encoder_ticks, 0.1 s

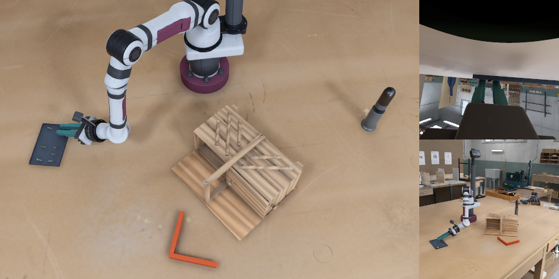R joints 46 67 99 -124 71 -36, 174 -480 16, -39 -82 -42, 90 -43 0, 12. Camera 879 -82 1090, -49 5 -87, 13 99 -1
2575,2807,3170,638,2858,1642,12

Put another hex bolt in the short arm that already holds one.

2576,2806,3169,642,2851,1640,8
